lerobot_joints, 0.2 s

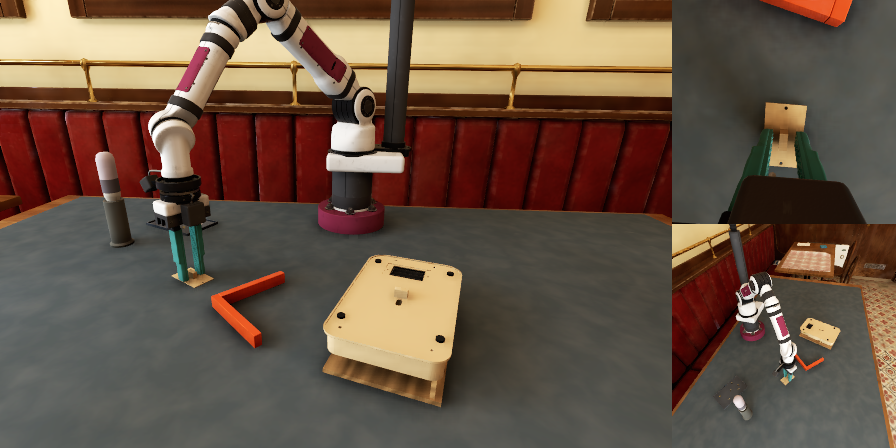R joints 41 47 98 -10 41 -109, 321 -282 16, 0 0 -100, 84 -54 0, 22. Camera 898 12 334, -93 -5 -35, -6 100 1
{"j1.pos": 41.4, "j2.pos": 47.4, "j3.pos": 97.6, "j4.pos": -10.4, "j5.pos": 40.5, "j6.pos": -109.5, "grip.pos": 27}

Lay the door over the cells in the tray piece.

{"j1.pos": 41.4, "j2.pos": 47.7, "j3.pos": 97.7, "j4.pos": -10.3, "j5.pos": 40.1, "j6.pos": -109.4, "grip.pos": 27}
